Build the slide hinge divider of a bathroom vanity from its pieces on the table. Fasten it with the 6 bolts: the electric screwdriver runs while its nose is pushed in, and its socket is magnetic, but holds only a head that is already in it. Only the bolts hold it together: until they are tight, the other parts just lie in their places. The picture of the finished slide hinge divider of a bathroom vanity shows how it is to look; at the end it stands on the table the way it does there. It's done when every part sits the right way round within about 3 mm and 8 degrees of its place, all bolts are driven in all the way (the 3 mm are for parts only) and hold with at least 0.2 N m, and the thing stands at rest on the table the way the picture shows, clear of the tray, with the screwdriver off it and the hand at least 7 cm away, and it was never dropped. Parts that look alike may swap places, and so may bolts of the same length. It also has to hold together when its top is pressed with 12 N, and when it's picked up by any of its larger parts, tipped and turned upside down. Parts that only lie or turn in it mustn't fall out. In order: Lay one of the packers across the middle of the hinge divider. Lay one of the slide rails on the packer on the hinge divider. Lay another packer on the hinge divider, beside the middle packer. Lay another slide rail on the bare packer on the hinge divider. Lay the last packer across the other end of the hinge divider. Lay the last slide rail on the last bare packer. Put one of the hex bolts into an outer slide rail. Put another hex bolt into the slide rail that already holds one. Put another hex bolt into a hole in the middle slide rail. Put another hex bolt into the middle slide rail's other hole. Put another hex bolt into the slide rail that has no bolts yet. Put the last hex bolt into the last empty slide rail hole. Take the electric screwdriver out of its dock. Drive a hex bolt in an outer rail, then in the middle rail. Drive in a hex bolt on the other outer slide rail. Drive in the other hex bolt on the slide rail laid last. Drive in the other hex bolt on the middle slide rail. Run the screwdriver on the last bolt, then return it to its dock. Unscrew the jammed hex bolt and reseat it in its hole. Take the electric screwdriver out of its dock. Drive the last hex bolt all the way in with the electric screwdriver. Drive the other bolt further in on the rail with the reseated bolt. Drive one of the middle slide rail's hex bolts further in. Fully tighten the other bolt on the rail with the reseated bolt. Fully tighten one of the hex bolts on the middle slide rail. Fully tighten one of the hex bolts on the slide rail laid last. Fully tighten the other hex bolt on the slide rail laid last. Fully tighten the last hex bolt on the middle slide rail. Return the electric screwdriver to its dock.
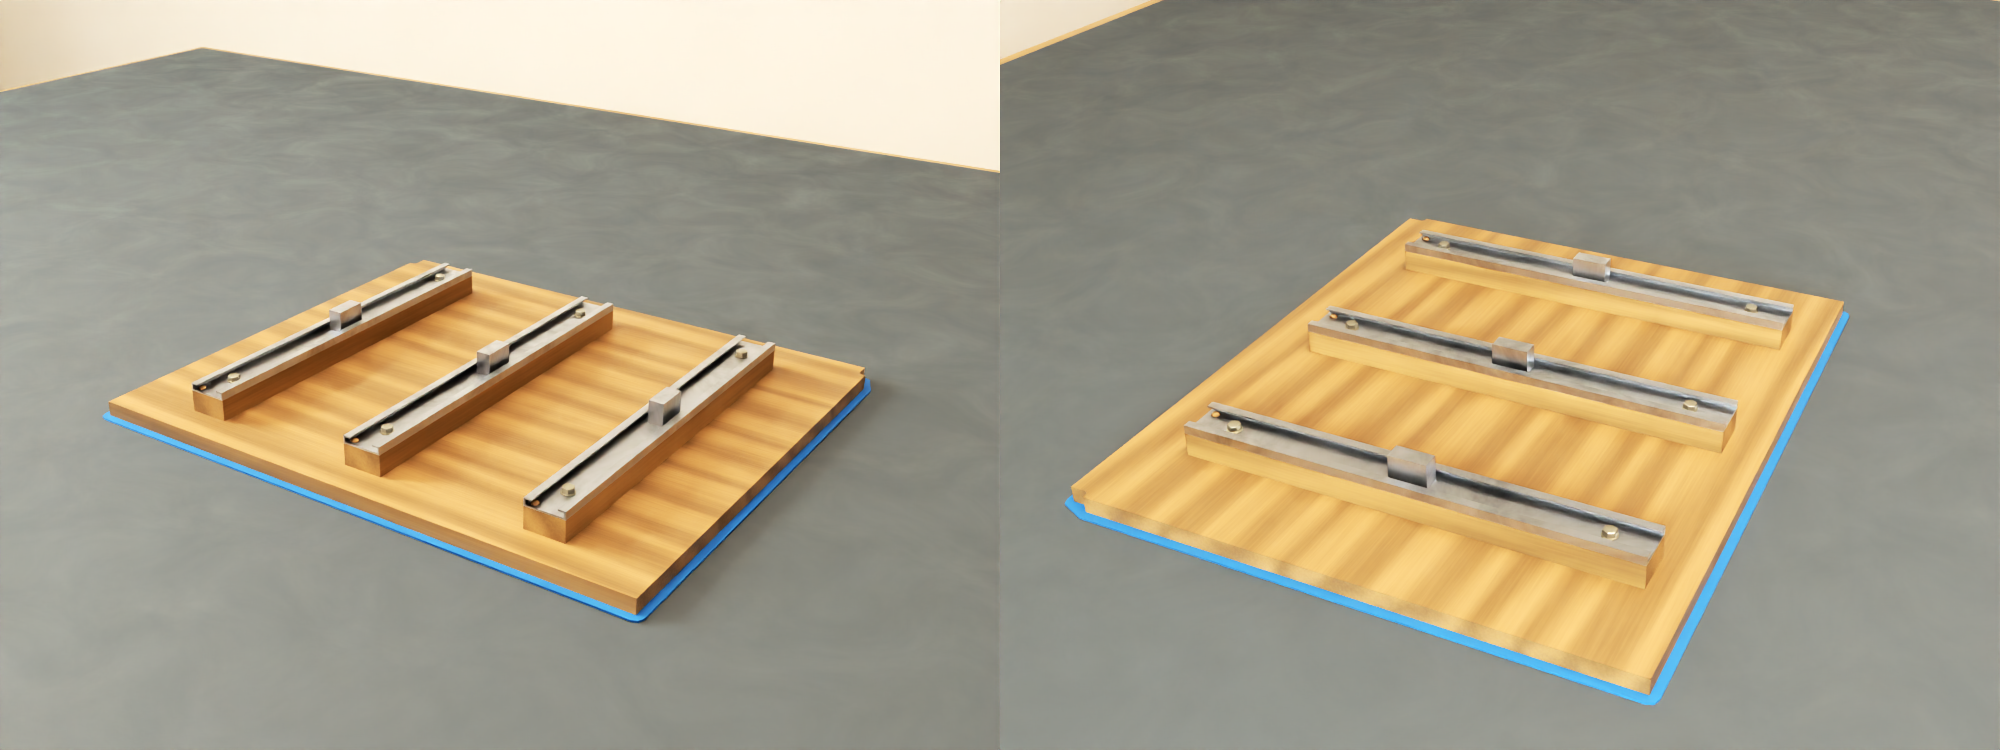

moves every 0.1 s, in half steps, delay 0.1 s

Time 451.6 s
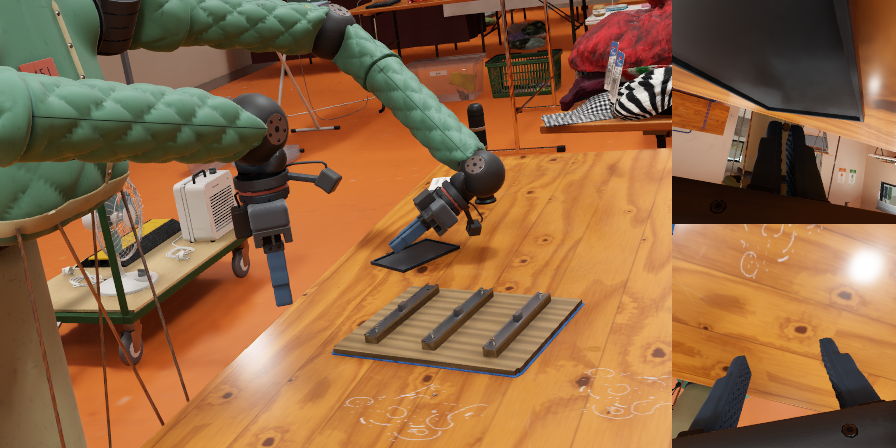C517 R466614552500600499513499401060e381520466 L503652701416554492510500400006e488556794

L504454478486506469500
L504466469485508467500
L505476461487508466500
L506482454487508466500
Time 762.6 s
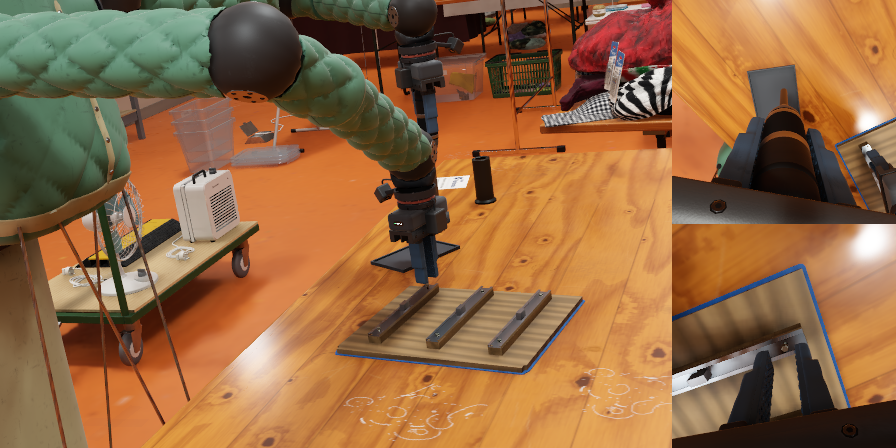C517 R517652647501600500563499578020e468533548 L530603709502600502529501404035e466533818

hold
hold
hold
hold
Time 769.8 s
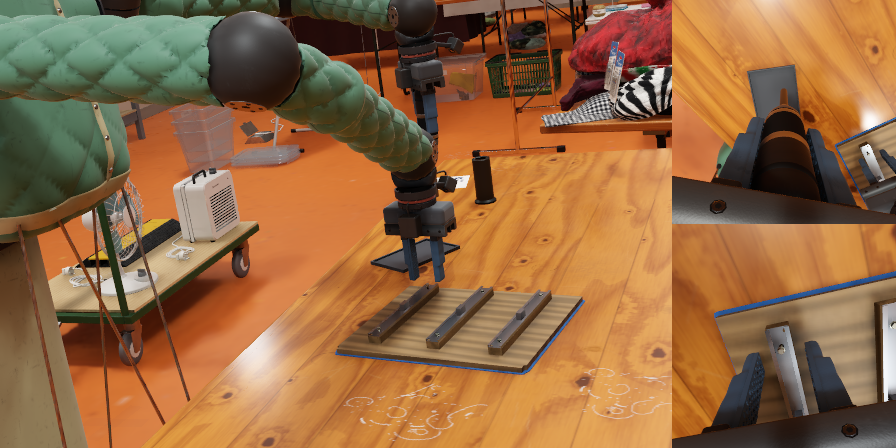C517 R517652648500600499586500449036e467536547 L530603709502600502529501404035e466533818

hold
hold
hold
hold
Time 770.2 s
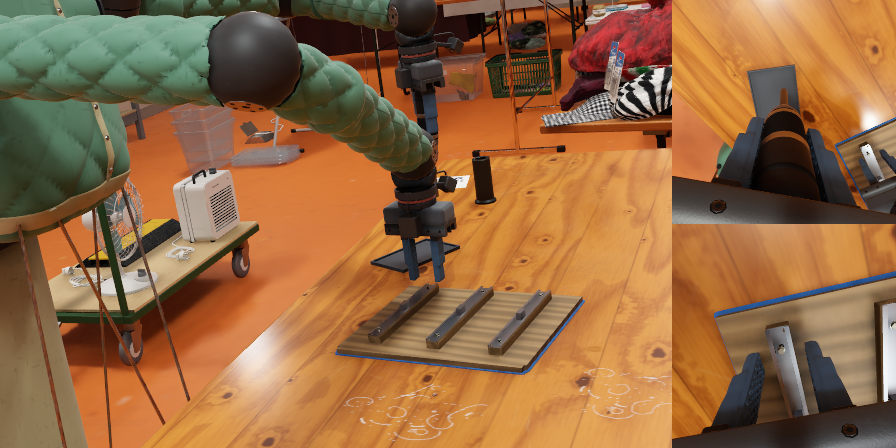C517 R517652648500600499586500449036e467536547 L530603709502600502529501404035e466533818

hold
hold
hold
hold
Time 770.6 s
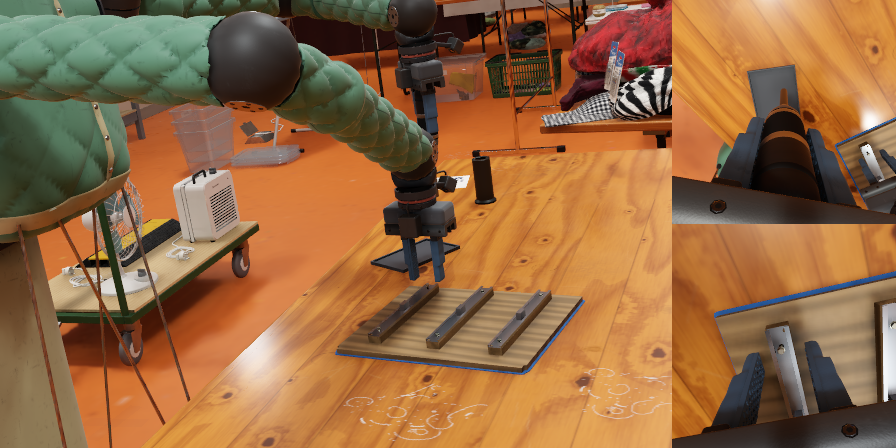C517 R517652648500600499586500449036e467536547 L530603709502600502529501404035e466533818

hold
hold
hold
hold
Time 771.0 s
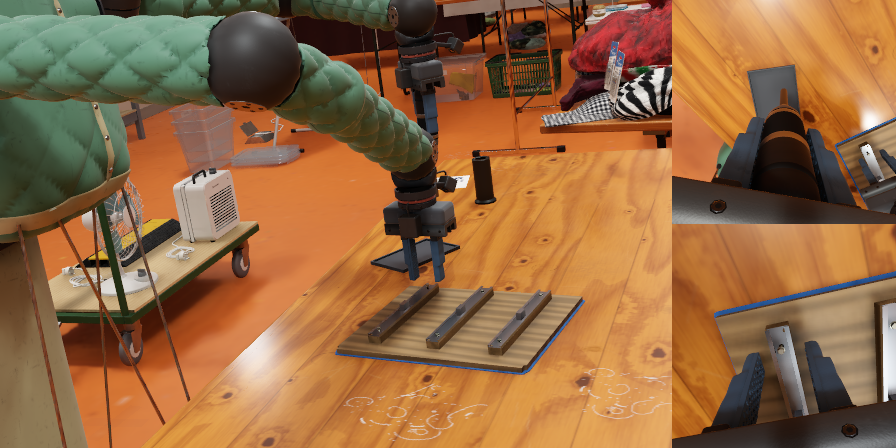C517 R517652648500600499586500449036e467536547 L530603709502600502529501404035e466533818

hold
hold
hold
hold
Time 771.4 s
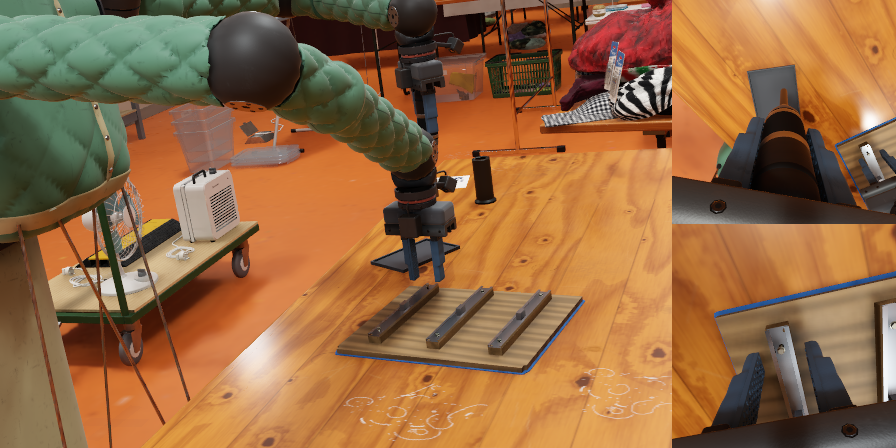C517 R517652648500600499586500449036e467536547 L530603709502600502529501404035e466533818

hold
hold
hold
hold
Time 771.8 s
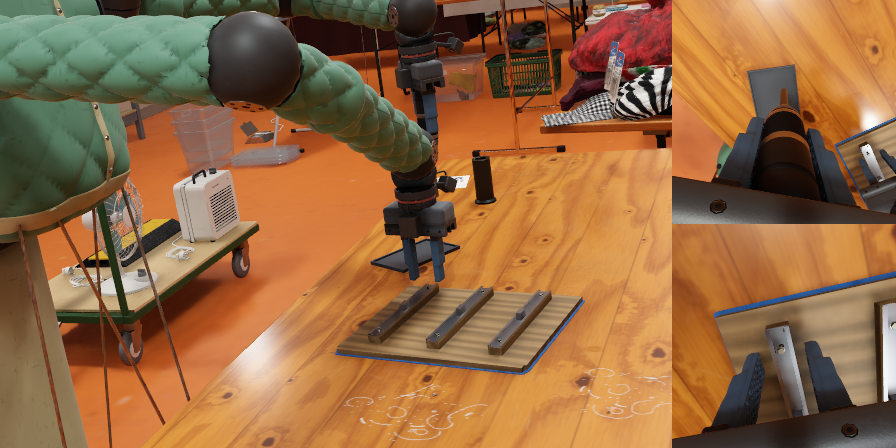C517 R517652648500600499586500449036e467536547 L530603709502600502529501404035e466533818

hold
hold
hold
hold
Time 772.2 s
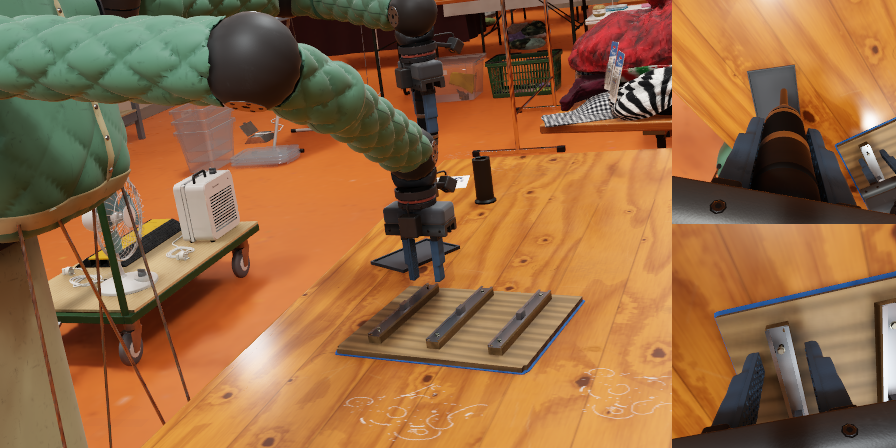C517 R517652648500600499586500449036e467536547 L530603709502600502529501404035e466533818

hold
hold
hold
hold
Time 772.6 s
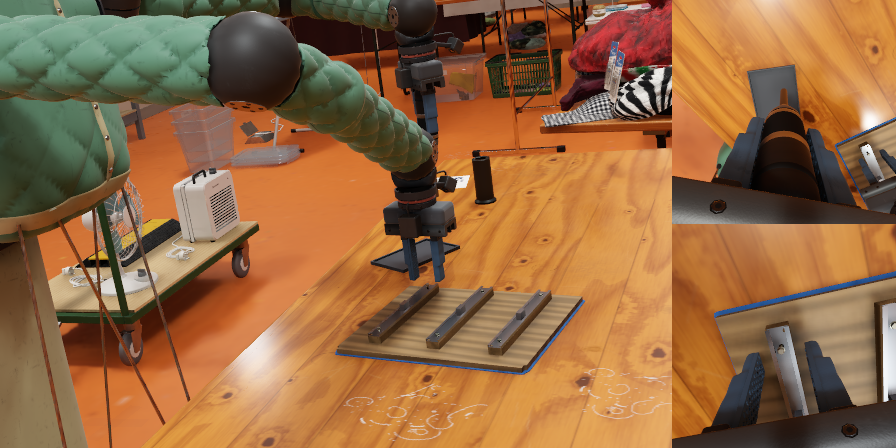C517 R517652648500600499586500449036e467536547 L530603709502600502529501404035e466533818

hold
hold
hold
hold
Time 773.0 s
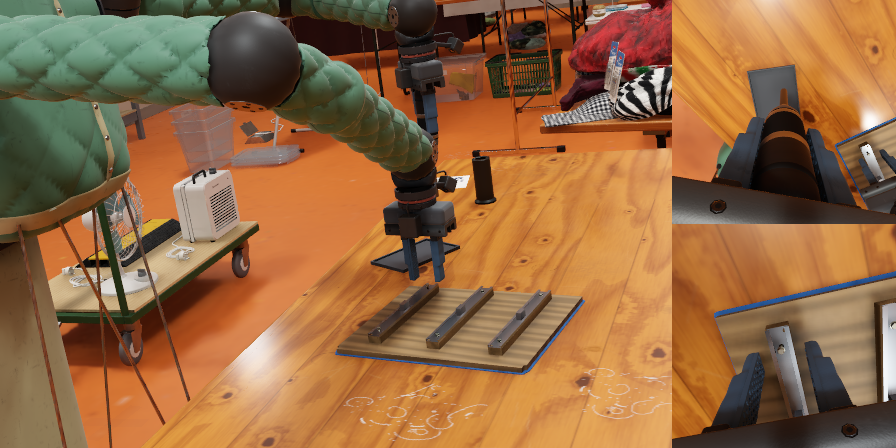C517 R517652648500600499586500449036e467536547 L530603709502600502529501404035e466533818

hold
hold
hold
hold
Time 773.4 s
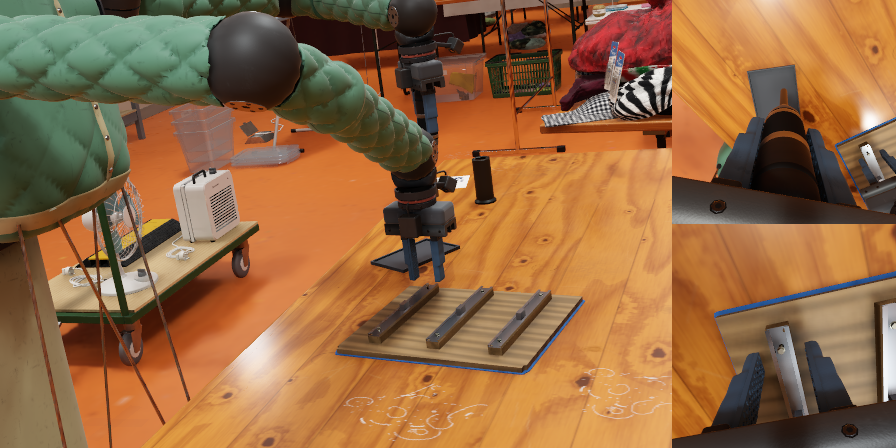C517 R517652648500600499586500450036e467536547 L530603709502600502529501404035e466533818

hold
hold
hold
hold
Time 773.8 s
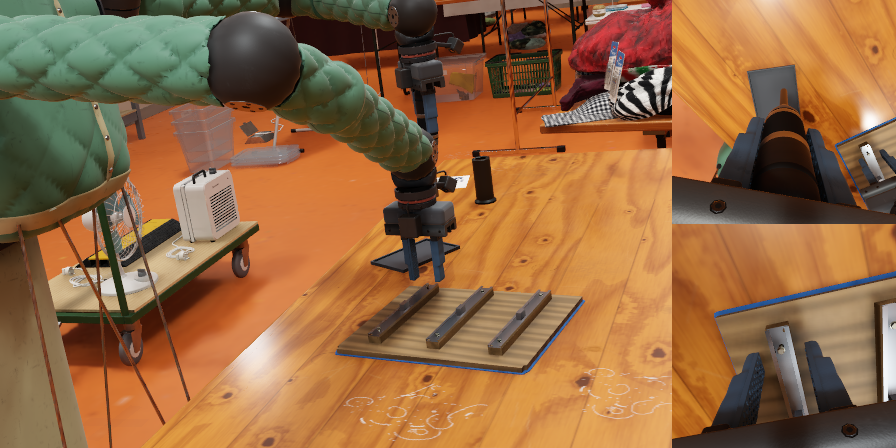C517 R517652648500600499586500449036e467536547 L530603709502600502529501404035e466533818

hold
hold
hold
hold
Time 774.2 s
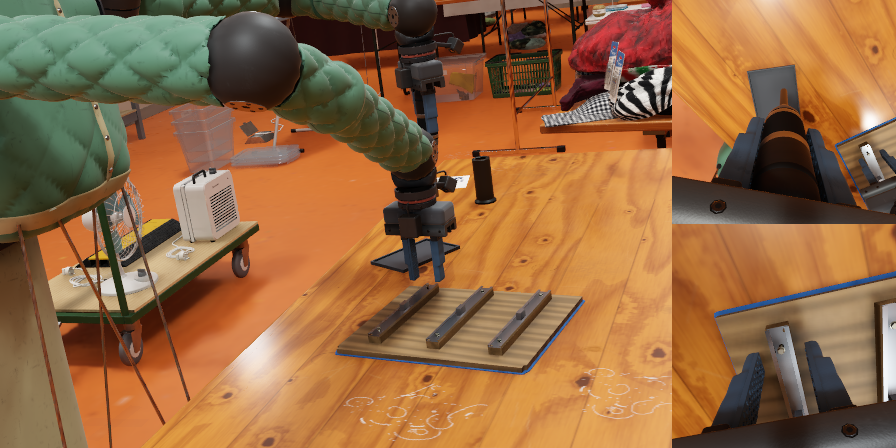C517 R517652648500600499586500449036e467536547 L530603709502600502529501404035e466533818

hold
hold
hold
hold
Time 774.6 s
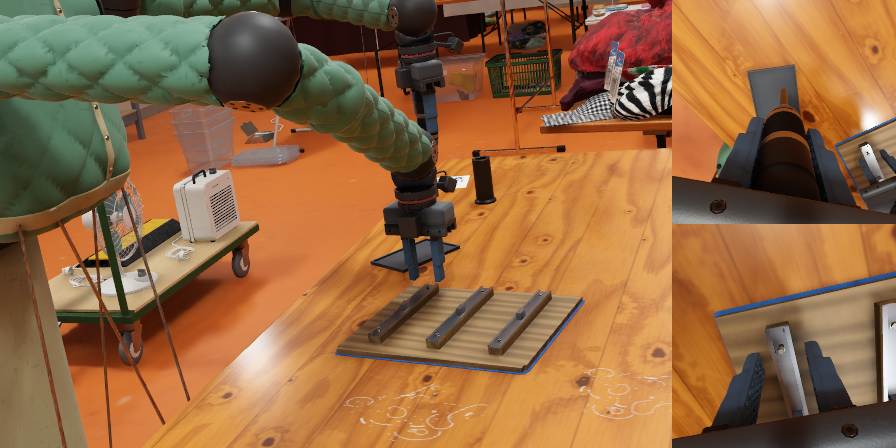C517 R517652648500600499586500449036e467536547 L530603709502600502529501404035e466533818

hold
hold
hold
hold
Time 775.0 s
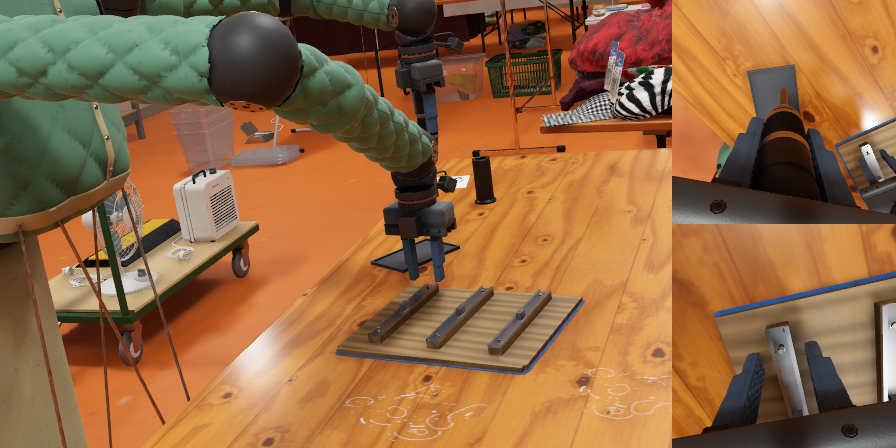C517 R517652648500600499586500449036e467536547 L530603709502600502529501404035e466533818

hold
hold
hold
hold
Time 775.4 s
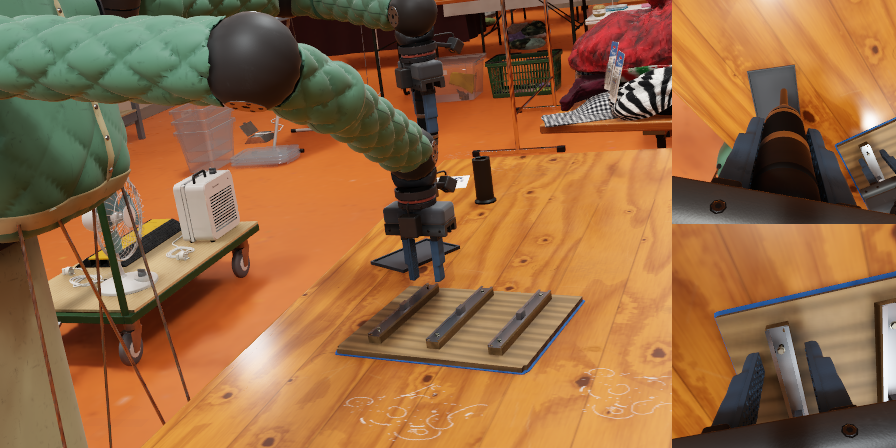C517 R517652648500600499586500449036e467536547 L530603709502600502529501404035e466533818

hold
hold
hold
hold
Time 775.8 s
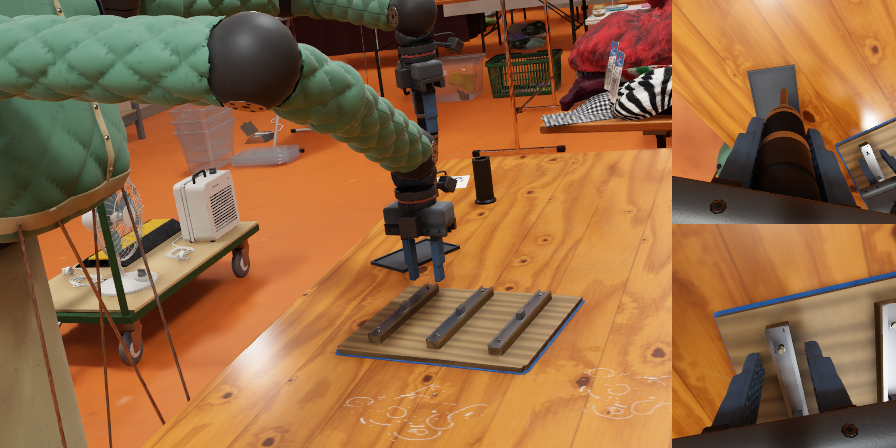C517 R517652648500600499586500449036e467536547 L530603709502600502529501404035e466533818

hold
hold
hold
hold
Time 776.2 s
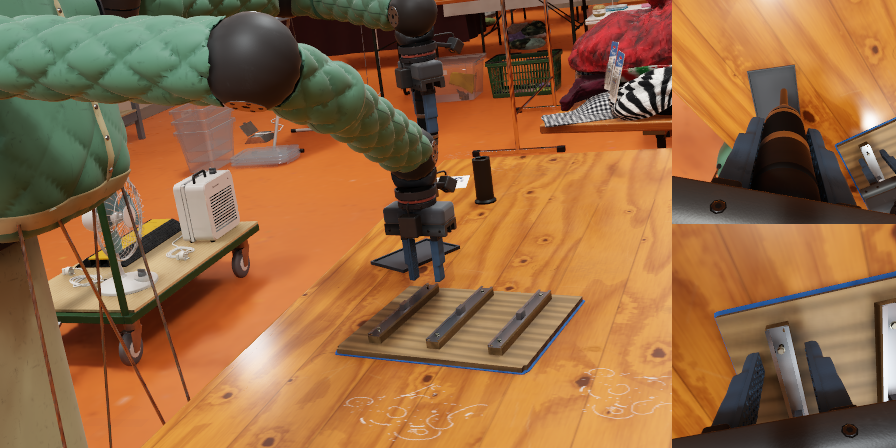C517 R517652648500600499586500449036e467536547 L530603709502600502529501404035e466533818

R497498499499502498503
R497506499
R498514501
R498520501502500499495
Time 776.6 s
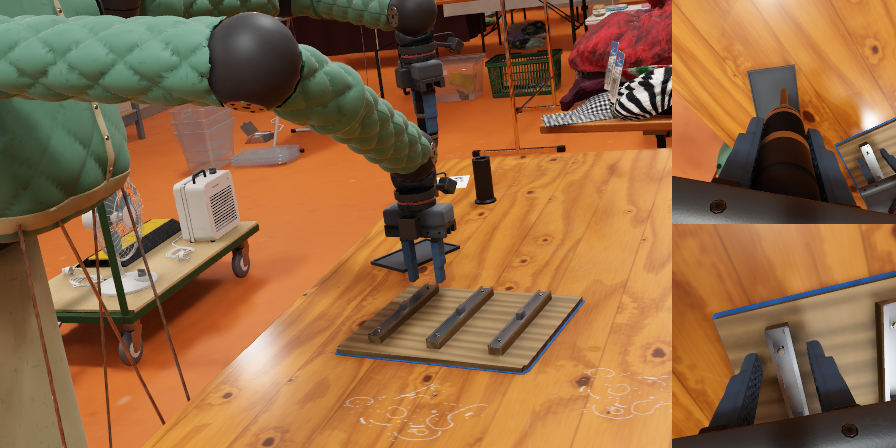C517 R517654648500600499586499449039e467537548 L530603709502600502529501404035e466533818

R498520501
R498518501
R496514502
R496508500
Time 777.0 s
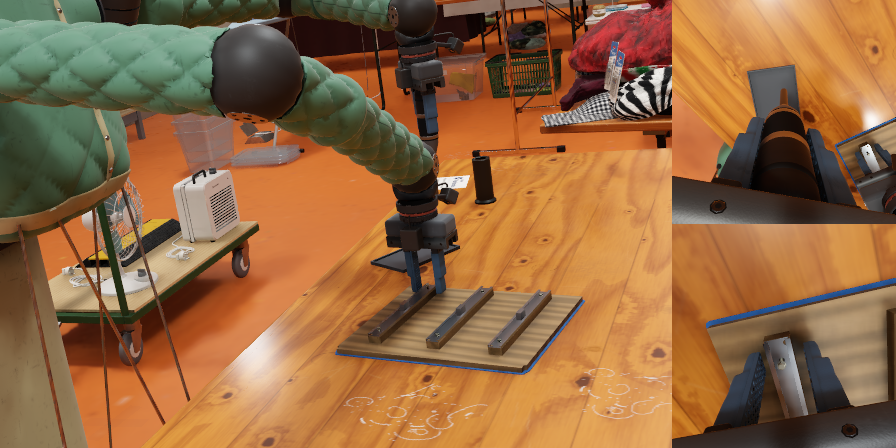C517 R517658648501600499586499449034e467540548 L530603709502600502529501404035e466533818

hold
hold
R497496499500500500466
hold
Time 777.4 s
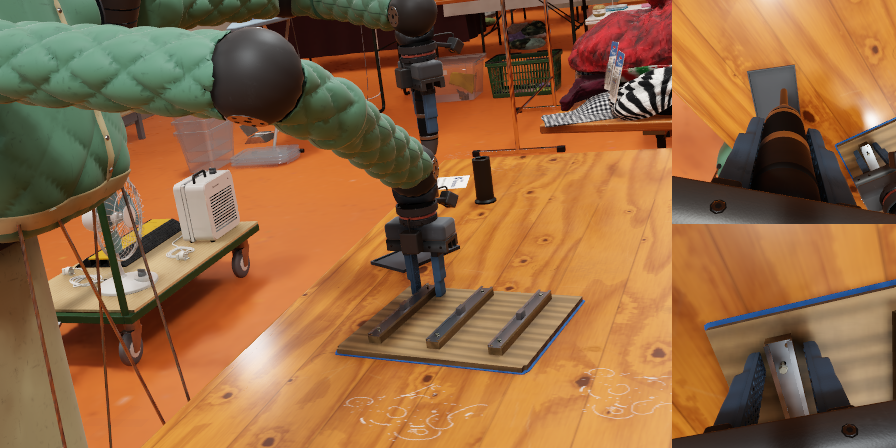C517 R517659648501600499586499449034e467541549 L530603709502600502529501404035e466533818

hold
hold
hold
hold
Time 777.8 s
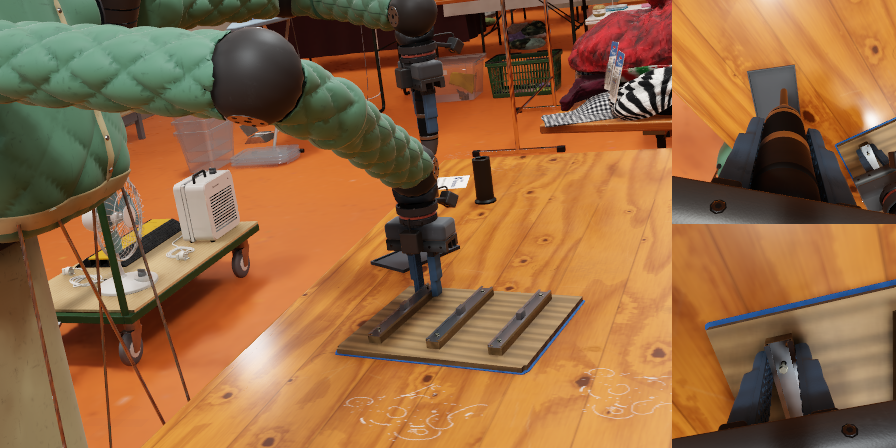C517 R517659648500600499586499449021e467541549 L530603709502600502529501404035e466533818

hold
hold
hold
hold
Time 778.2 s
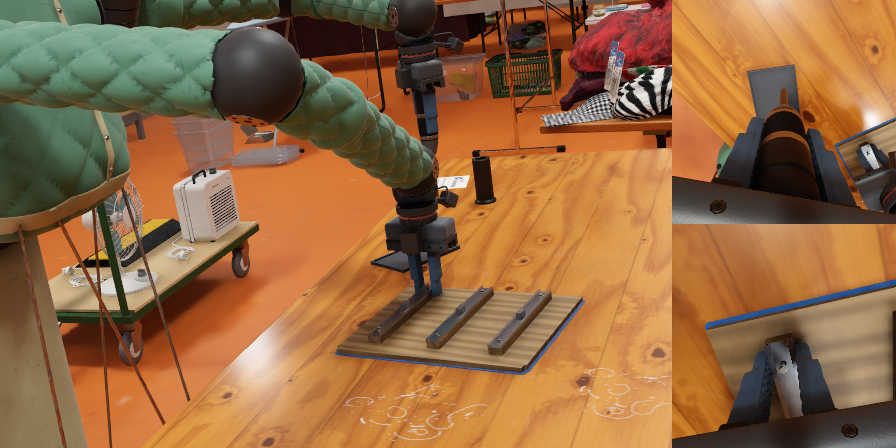C517 R517659648500600499586499449021e467541549 L530603709502600502529501404035e466533818

hold
hold
hold
hold
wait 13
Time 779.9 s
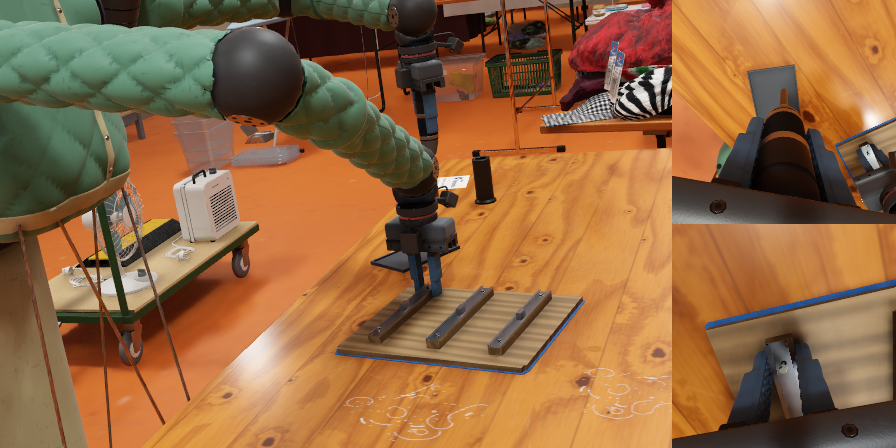C517 R517659648500600499586499449021e467541549 L530603709502600502529501404035e466533818

hold
R498496501
R498494501
R499494498
hold
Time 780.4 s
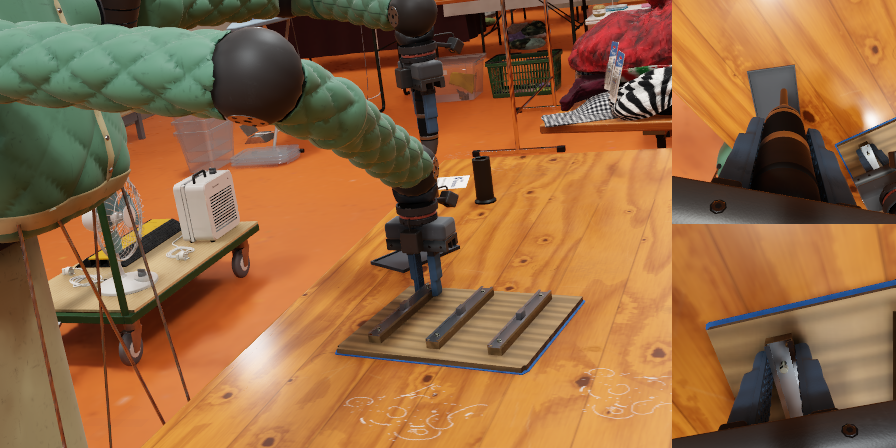C517 R517659648500600499586499449021e467541549 L530603709502600502529501404035e466533818

hold
R497496499
hold
hold
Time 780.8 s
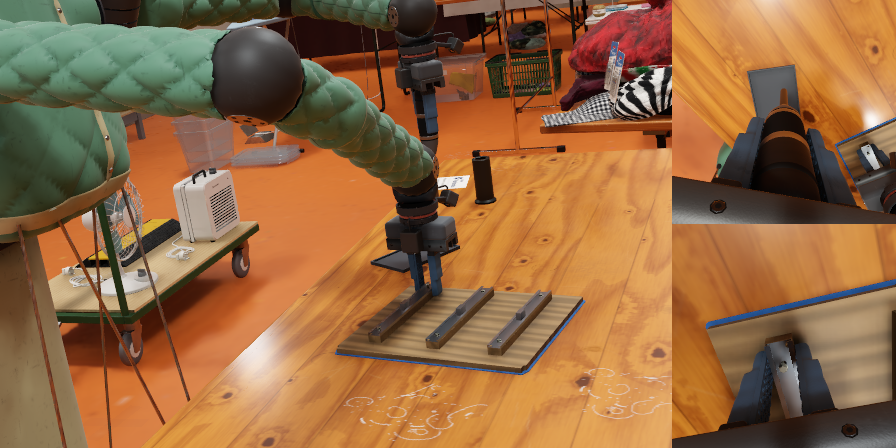C517 R517659648501600499586499449021e467541549 L530603709502600502529501404035e466533818

hold
hold
hold
hold
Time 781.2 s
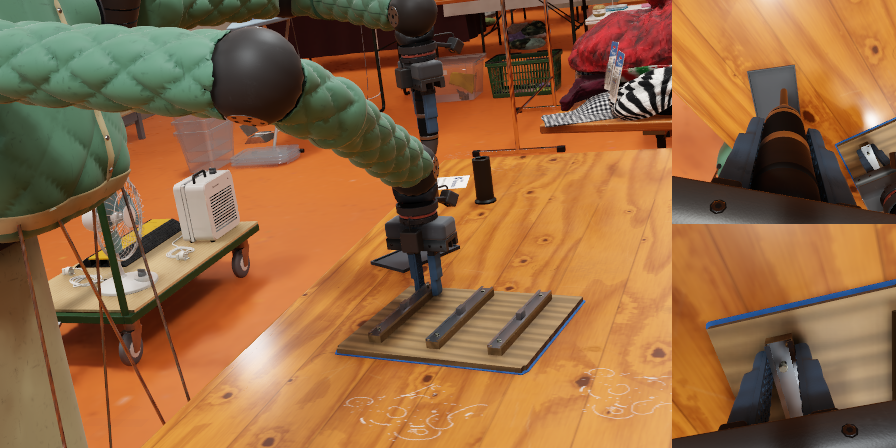C517 R517659648501600499586499449021e467541549 L530603709502600502529501404035e466533818

hold
hold
hold
hold
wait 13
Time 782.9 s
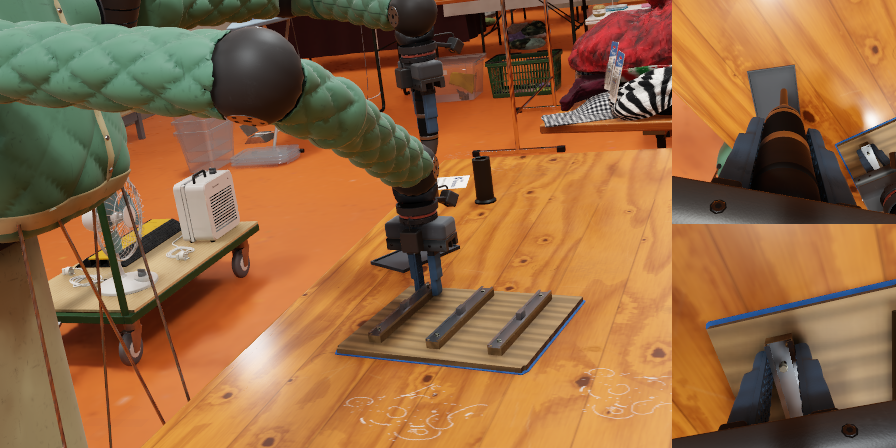C517 R517659648500600499586499449021e467541549 L530603709502600502529501404035e466533818

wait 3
R497498499
hold
R497498499
R497498499500500500514
R497498499500500500513
hold
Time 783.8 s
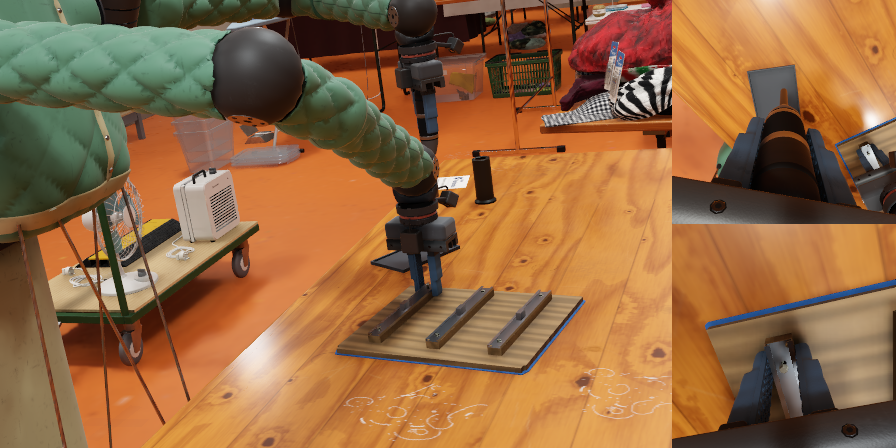C517 R517659648500600499586499448021e467541549 L530603709502600502529501404035e466533818

hold
hold
R499486498
R499474498
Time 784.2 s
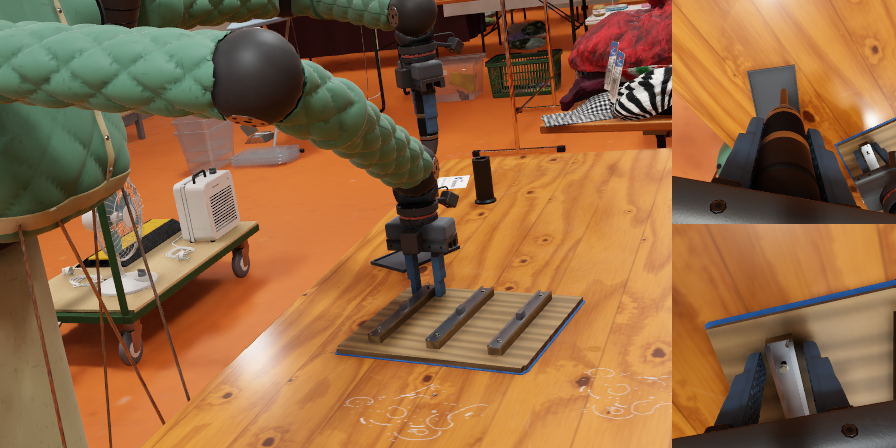C517 R517659648500600499586499449034e467541549 L530603709502600502529501404035e466533818

R498466496
R496466497
R497474499
hold
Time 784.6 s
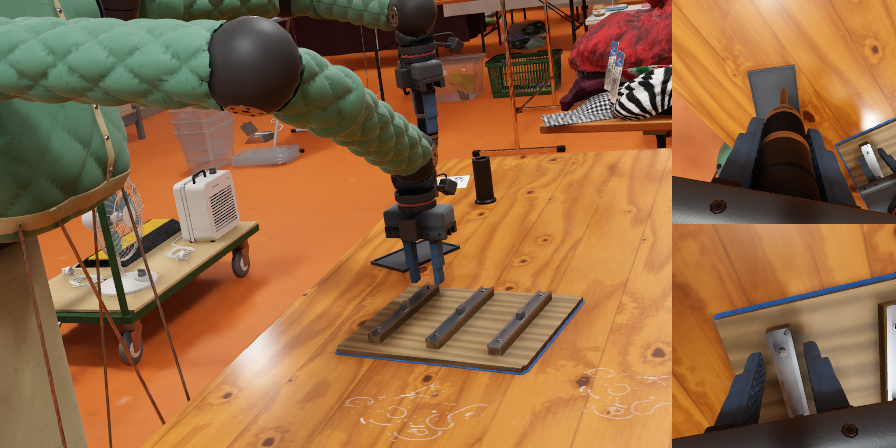C517 R517653648500600499586499449034e467537547 L530603709502600502529501404035e466533818

R497496499
hold
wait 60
R497496499500502500466
R497498499500512500500
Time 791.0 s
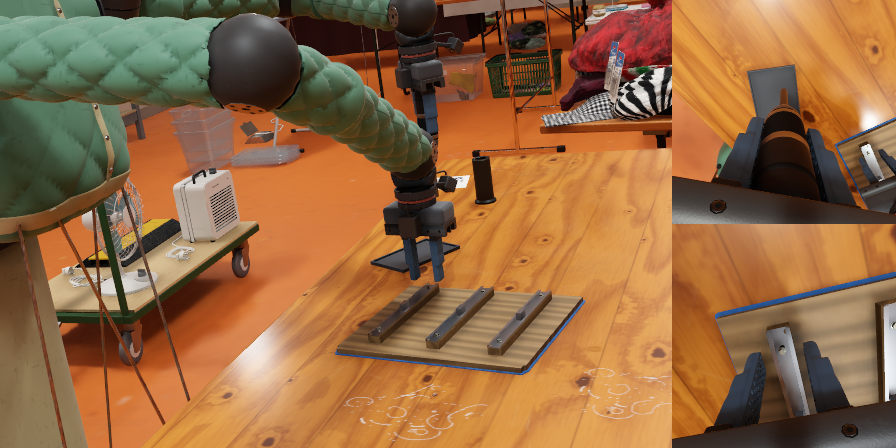C517 R517652648500600499586499448034e467537547 L530603709502600502529501404035e466533818

R497498499500524500500
R497500499500532500500
R497500499499534498500
R496500500499534498500e504510512
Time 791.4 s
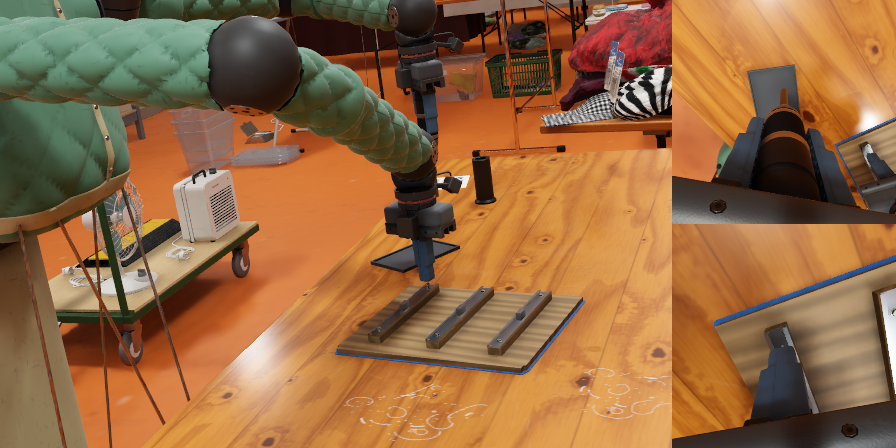C517 R517653648500600499575499434000e467538547 L530603709502600502529501404035e466533818

R496498500502532499500
R498498501502520499500
R497498499500508500500
R497500499
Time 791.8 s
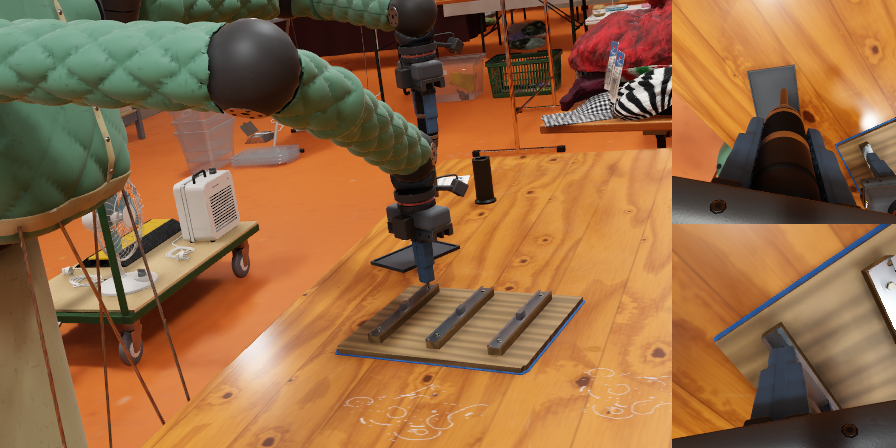C517 R517653648500600499561499421000e467538547 L530603709502600502529501404035e466533818

R497502499
R497502499
R497502499
hold
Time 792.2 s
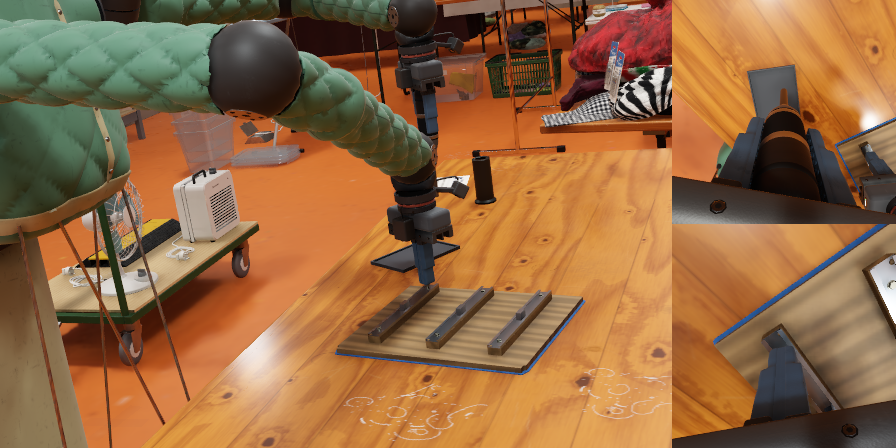C517 R517654648500600499561499421000e467539547 L530603709502600502529501404035e466533818

R497500499
R497500499
hold
R497496499
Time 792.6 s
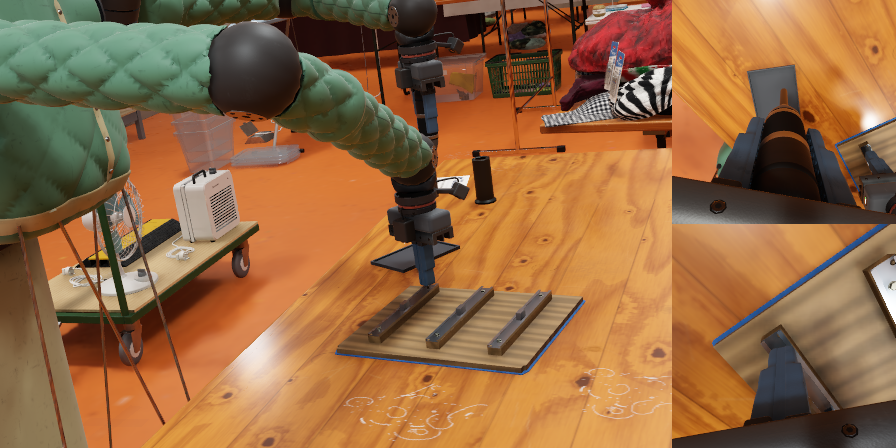C517 R517654648500600499561499421000e467539547 L530603709502600502529501404035e466533818

hold
hold
hold
hold
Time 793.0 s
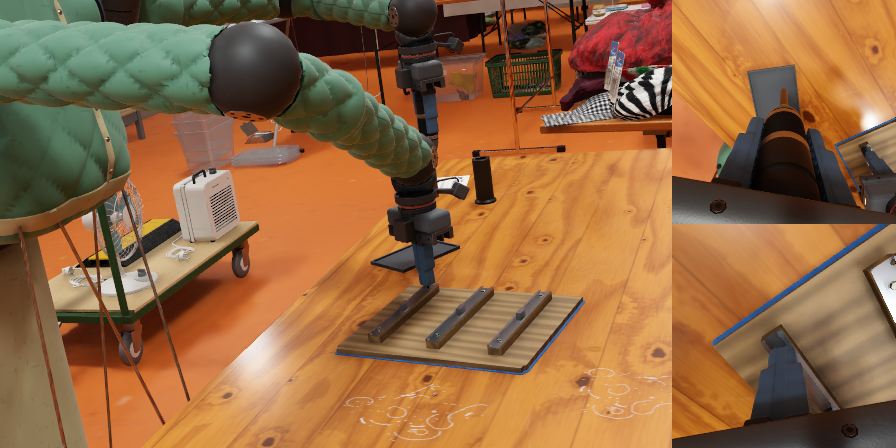C517 R517654648500600499561499421000e467539547 L530603709502600502529501404035e466533818

hold
hold
hold
hold
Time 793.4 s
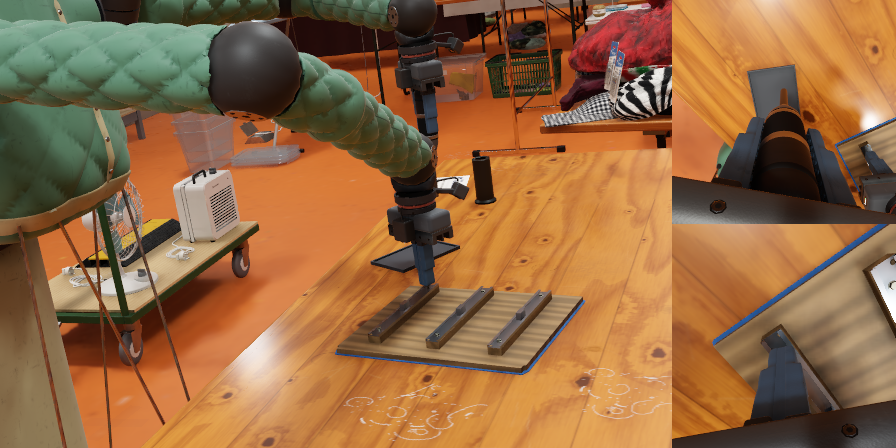C517 R517654648500600499561499421000e467539547 L530603709502600502529501404035e466533818

hold
R497500499
R497504499
R497510499
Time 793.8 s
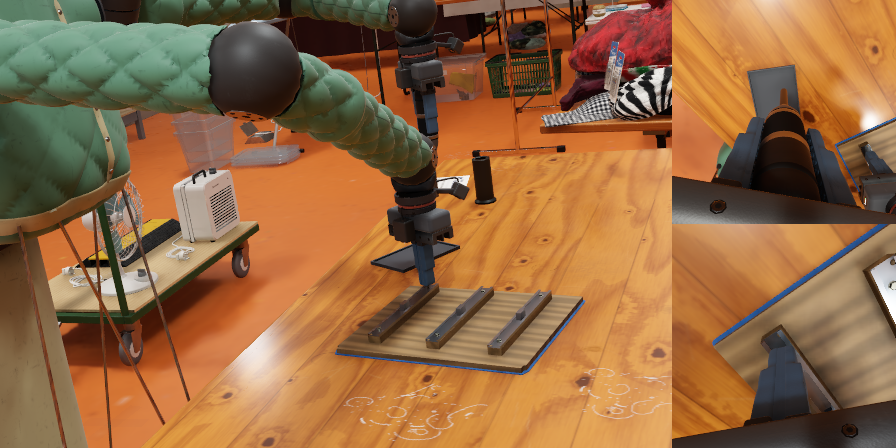C517 R517654648500600499561499421000e467539547 L530603709502600502529501404035e466533818

R499516498
R497522499
R498526496
R498530496
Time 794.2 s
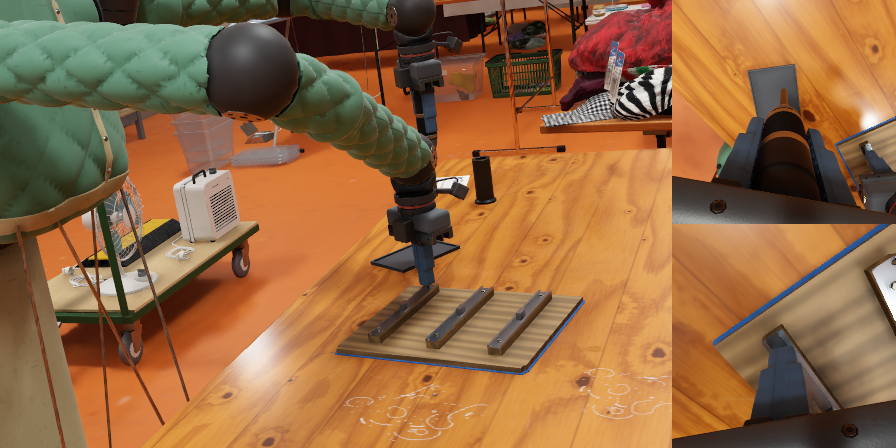C517 R517654648500600499561499421000e467540547 L529602709502600502529501404035e466533818

R498532496
hold
R500498500500500500514 L499496498
R496498500500500500505
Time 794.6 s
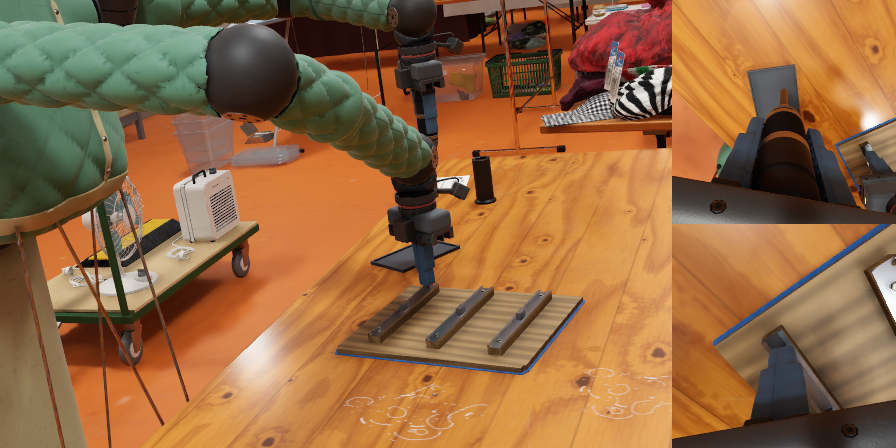C517 R517654648500600499561500421000e467540548 L530603709502600502529501404035e466534818

hold
hold
hold
hold
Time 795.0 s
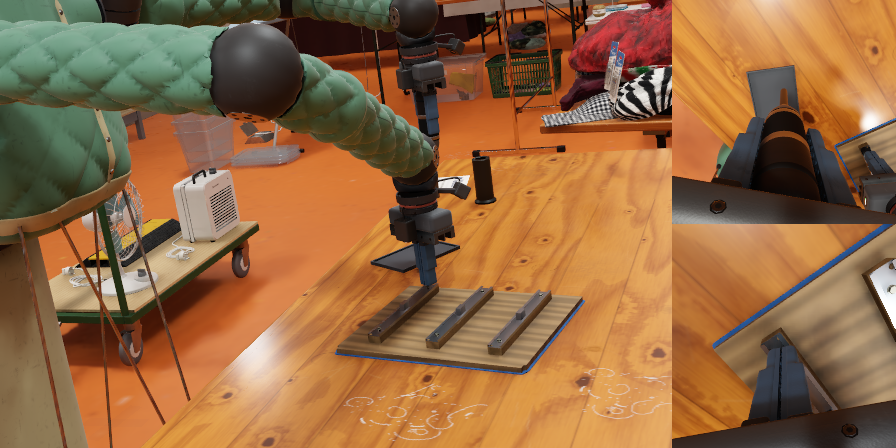C517 R518654649500600499561499421000e467539547 L530603709501600502529501404035e466534818

hold
R501498497500500500520
R499492498
R497486499
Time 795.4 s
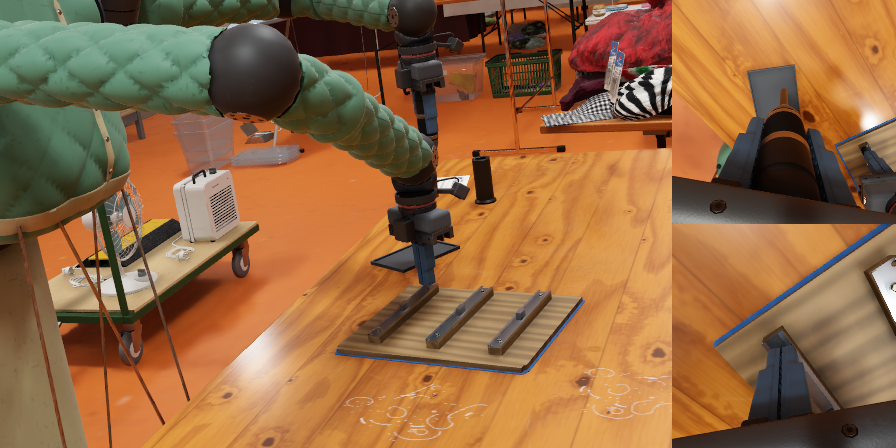C517 R517654648499600499561500421004e467539547 L530603709502600502529501404035e466533818

R498482501
R498482501
R498486501
hold
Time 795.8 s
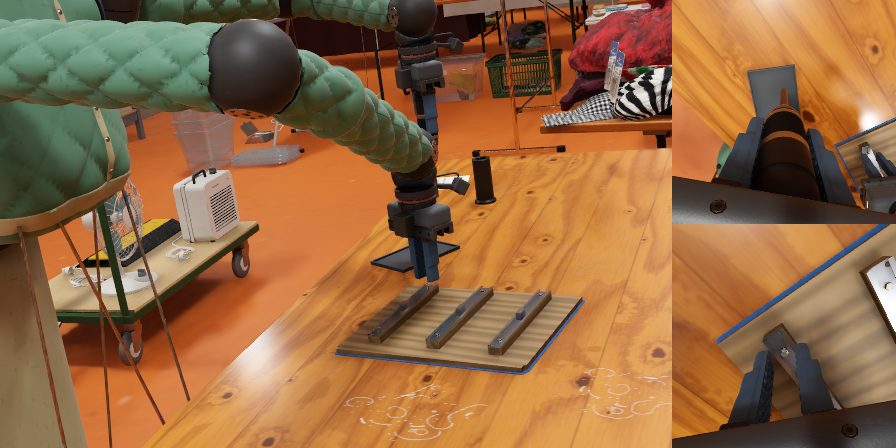C517 R517652649499600499561500421020e467538547 L530603709502600502529501404035e466533818

hold
hold
hold
hold
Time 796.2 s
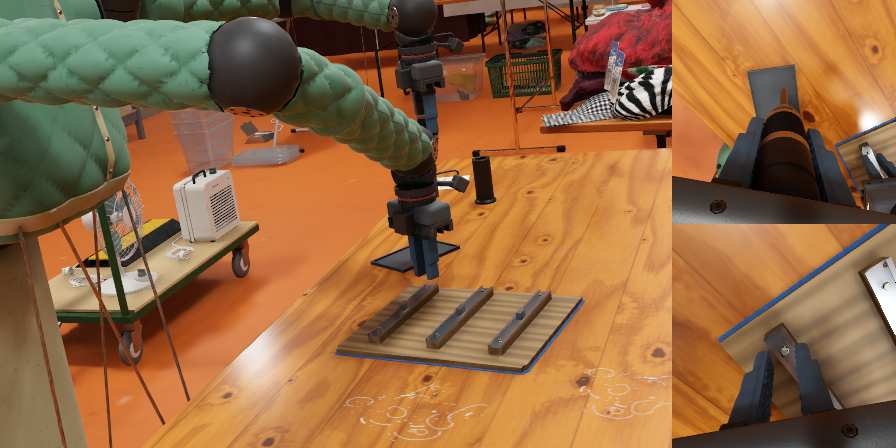C517 R517651649499600499561500421020e467538547 L530603709502600502529501404035e466533818

hold
hold
hold
L497494499
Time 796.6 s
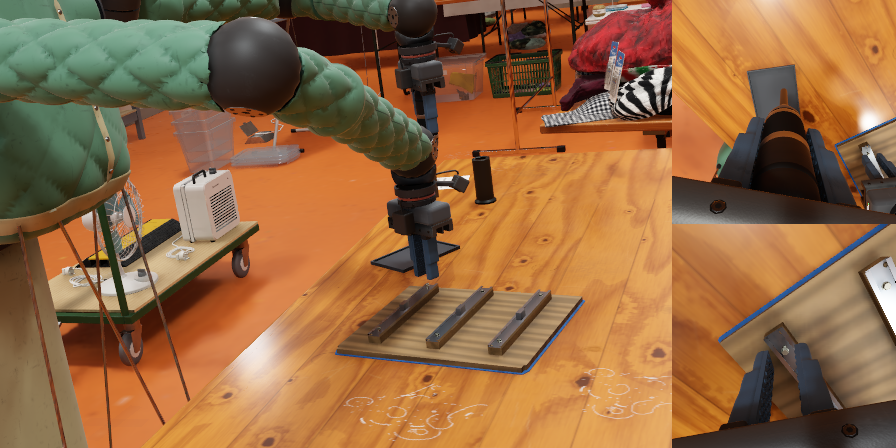C517 R517651649499600499561500421020e467538547 L530603709502600502529501404035e466533818

hold
hold
hold
hold
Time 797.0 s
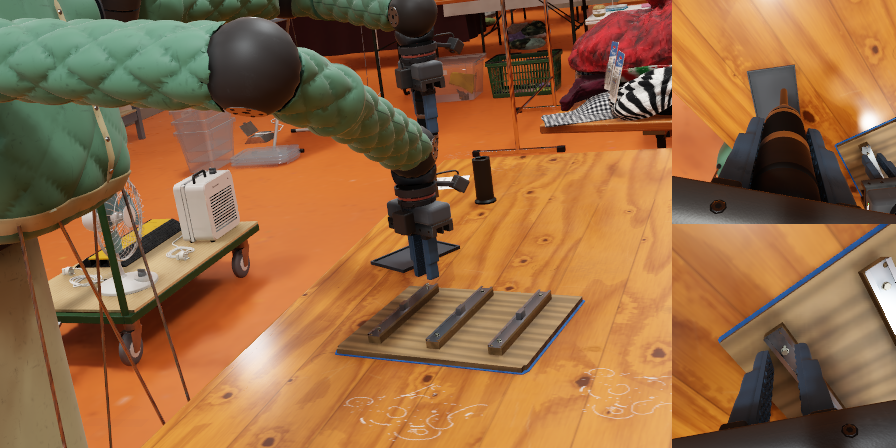C517 R517651649499600499561500421020e467538547 L530603709502600502529501404035e466533818

hold
hold
hold
hold
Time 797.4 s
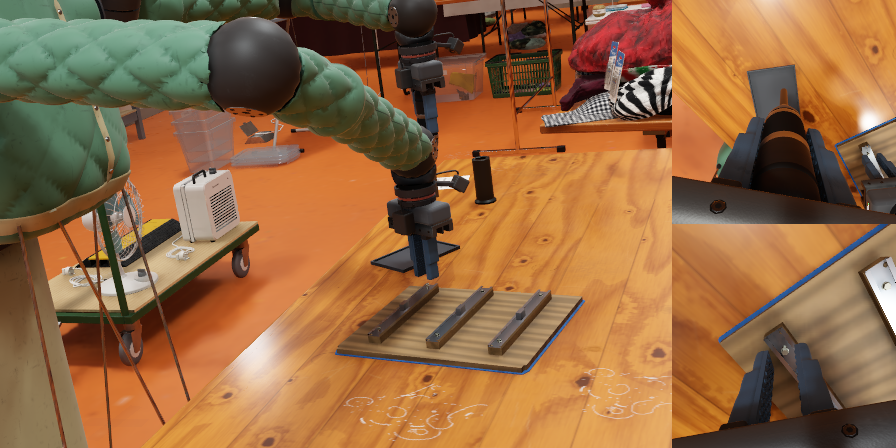C517 R517651649499600499561500421020e467538547 L530603709502600502529501404035e466533818

hold
hold
hold
hold
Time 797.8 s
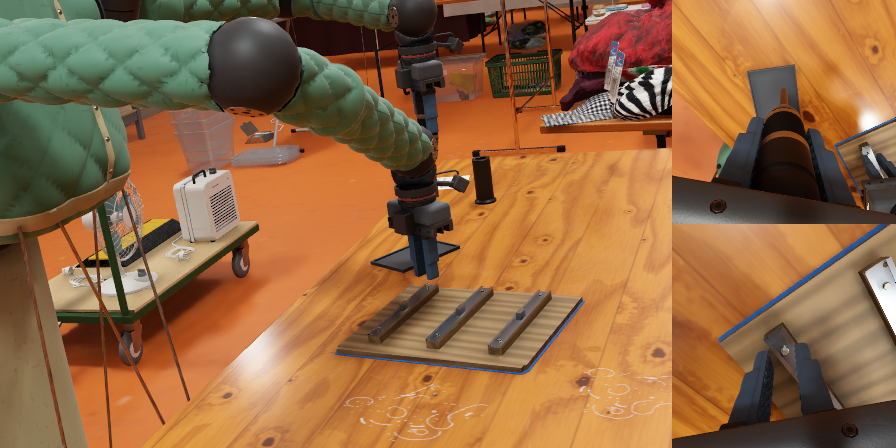C517 R517651649499600499561500421020e467538547 L530603709502600502529501404035e466533818

hold
hold
hold
hold
